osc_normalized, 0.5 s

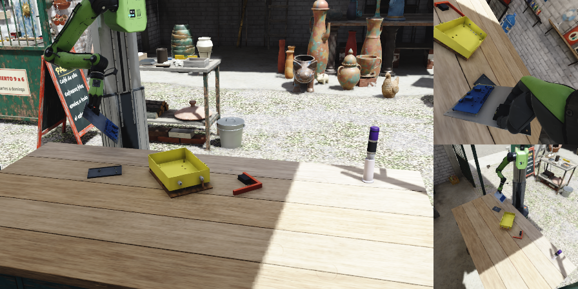R 293 -353 1004, -19 -13 -97, 84 -53 -10, 14, tips 16 27 123, 15 67 126, 7 45 63, -10 43 56. Base. Camera 2161 -1239 1590, -70 61 -37, 66 75 -3

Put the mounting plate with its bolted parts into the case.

[0.000, 0.000, 0.000, 0.000, 0.000, 0.000, 0.99, 0.000, 0.000, 0.000, 0.000, 0.000, 0.000, 0.000, 0.000, 0.000, 0.000, 0.000, 0.000, 0.000, 0.000, 0.000]
